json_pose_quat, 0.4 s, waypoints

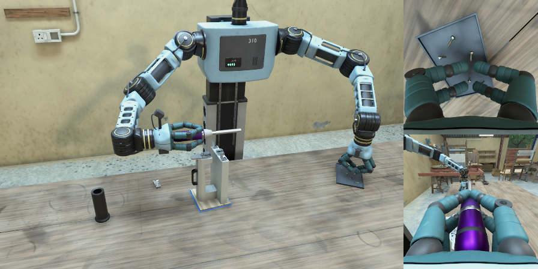R 519 -272 280, 4 100 1, 100 -4 0, 0, tips 20 -6 129, 19 5 131, -19 10 130, -19 -11 130. L 479 361 22, -1 3 -100, 79 62 0, 6, tips 19 11 109, 19 -11 109, -19 -11 109, -19 11 109. Base. Camera 1327 -441 709, -87 19 -46, 22 98 0
{"right": {"position": [0.519, -0.272, 0.280], "rotation": [0.493, -0.508, -0.487, -0.512], "gripper": 0.000, "thumb": [0.020, -0.006, 0.129], "index": [0.019, 0.005, 0.131], "middle": [-0.019, 0.010, 0.130], "ring": [-0.019, -0.011, 0.130]}, "left": {"position": [0.479, 0.361, 0.022], "rotation": [0.012, -0.438, -0.899, -0.008], "gripper": 0.006, "thumb": [0.019, 0.011, 0.109], "index": [0.019, -0.011, 0.109], "middle": [-0.019, -0.011, 0.109], "ring": [-0.019, 0.011, 0.109]}, "base": [0.000, 0.000, 0.000]}

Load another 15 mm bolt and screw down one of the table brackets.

{"right": {"position": [0.518, -0.272, 0.281], "thumb": [0.019, 0.001, 0.126], "index": [0.019, -0.010, 0.123], "middle": [-0.019, -0.002, 0.124], "ring": [-0.019, 0.003, 0.124]}, "left": {"position": [0.484, 0.370, 0.023], "rotation": [0.012, -0.208, -0.978, -0.005], "index": [0.019, -0.010, 0.108]}}
